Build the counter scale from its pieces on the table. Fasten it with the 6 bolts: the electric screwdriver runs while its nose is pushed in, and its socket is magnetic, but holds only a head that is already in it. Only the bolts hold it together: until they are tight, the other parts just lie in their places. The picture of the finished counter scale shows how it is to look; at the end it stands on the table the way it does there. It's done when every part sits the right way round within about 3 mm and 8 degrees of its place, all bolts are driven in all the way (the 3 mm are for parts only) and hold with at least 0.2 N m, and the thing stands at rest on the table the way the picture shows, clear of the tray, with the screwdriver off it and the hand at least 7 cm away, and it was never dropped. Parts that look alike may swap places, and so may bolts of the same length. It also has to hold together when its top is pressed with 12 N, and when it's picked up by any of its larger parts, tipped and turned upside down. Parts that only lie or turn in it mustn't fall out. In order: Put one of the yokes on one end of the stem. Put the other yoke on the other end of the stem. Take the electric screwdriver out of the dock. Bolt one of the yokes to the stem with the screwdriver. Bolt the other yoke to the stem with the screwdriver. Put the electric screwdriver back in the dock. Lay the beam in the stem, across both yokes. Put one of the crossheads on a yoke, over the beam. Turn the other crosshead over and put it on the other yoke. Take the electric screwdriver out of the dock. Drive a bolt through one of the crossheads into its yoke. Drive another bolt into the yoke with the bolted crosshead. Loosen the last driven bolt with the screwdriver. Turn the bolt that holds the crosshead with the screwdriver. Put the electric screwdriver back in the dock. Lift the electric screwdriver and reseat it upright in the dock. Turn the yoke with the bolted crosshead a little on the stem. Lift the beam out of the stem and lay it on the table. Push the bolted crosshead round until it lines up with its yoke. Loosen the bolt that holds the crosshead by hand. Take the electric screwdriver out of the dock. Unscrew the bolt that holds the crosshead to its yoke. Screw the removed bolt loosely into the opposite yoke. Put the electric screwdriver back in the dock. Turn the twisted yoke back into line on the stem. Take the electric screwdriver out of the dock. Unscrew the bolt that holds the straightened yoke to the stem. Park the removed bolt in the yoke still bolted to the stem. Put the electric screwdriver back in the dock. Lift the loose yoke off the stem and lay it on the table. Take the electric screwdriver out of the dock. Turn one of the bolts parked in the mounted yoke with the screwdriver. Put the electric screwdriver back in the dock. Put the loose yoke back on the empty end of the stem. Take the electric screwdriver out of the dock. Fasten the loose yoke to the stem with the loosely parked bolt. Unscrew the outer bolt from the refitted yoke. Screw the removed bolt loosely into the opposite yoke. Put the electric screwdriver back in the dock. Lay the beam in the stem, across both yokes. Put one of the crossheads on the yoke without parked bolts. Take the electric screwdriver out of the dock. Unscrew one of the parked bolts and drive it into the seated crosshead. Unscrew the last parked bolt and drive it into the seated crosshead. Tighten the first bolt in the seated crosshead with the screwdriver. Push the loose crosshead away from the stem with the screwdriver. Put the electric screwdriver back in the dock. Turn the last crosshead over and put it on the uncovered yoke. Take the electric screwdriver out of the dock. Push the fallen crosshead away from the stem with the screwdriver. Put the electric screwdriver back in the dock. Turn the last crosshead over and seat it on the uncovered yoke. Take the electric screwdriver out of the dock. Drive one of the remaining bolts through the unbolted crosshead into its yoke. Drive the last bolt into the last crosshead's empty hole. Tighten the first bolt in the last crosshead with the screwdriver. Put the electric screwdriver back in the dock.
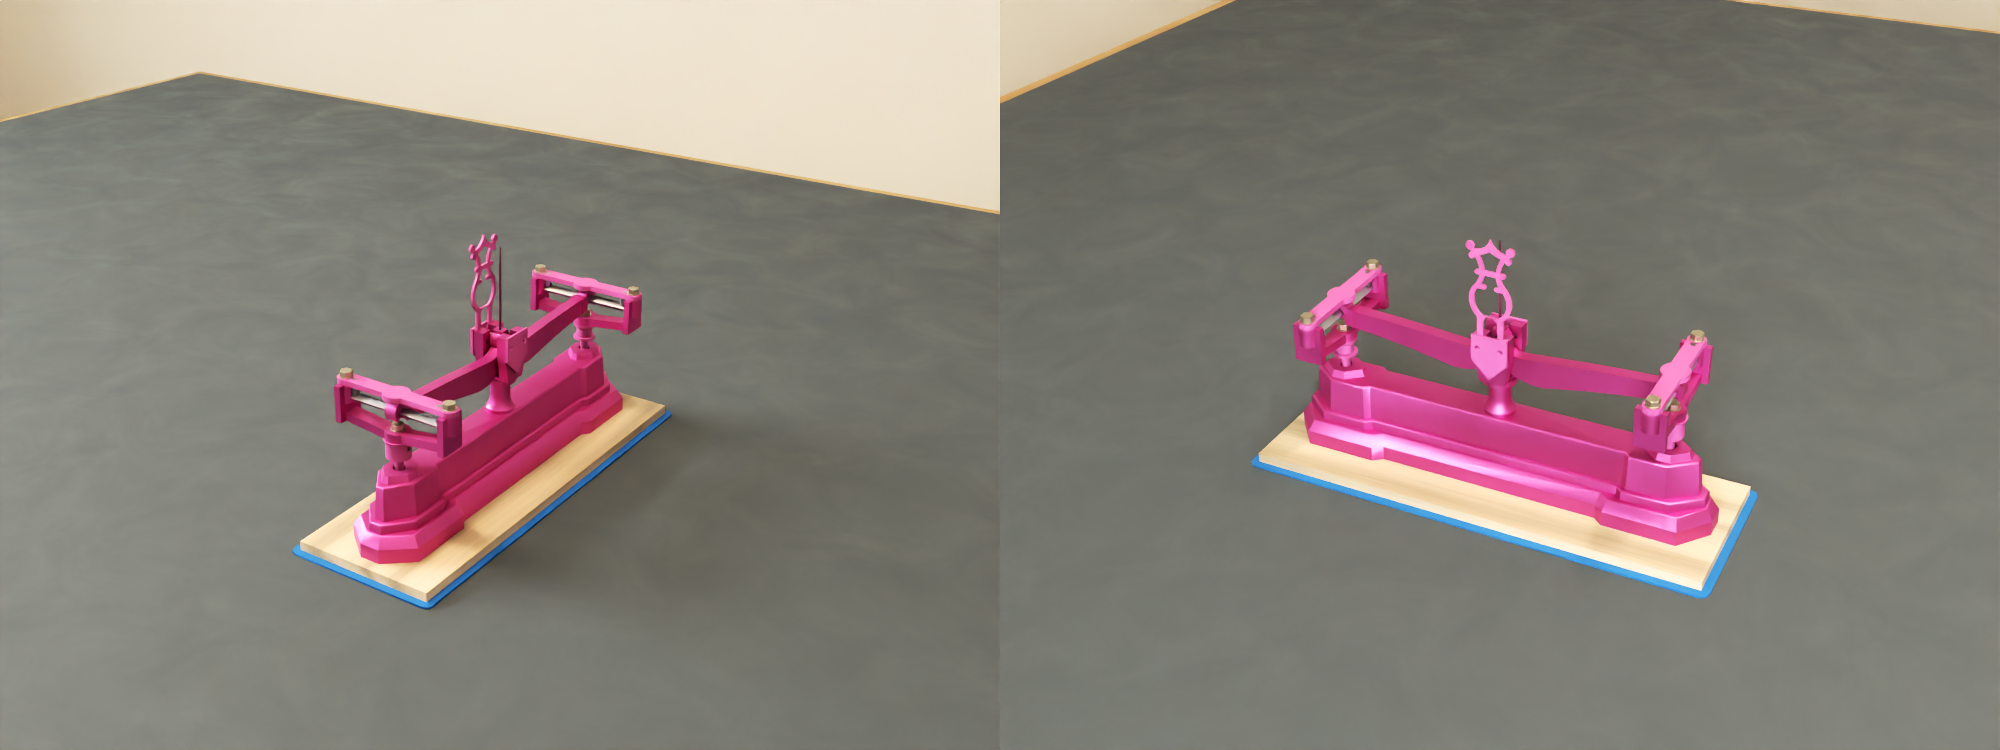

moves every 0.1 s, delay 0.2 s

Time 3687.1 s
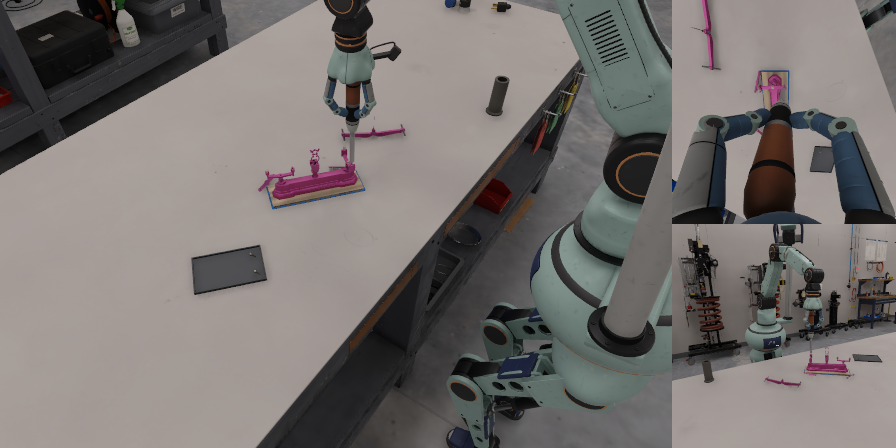C546 R505656476503600504478505403022t500475644i514507642m486507642e572555436

hold
hold
hold
hold
hold
hold
hold
Rm520484485
hold
hold
hold
hold
hold
hold
hold
hold
Rm519483484
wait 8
Ri481484485
hold
hold
hold
hold
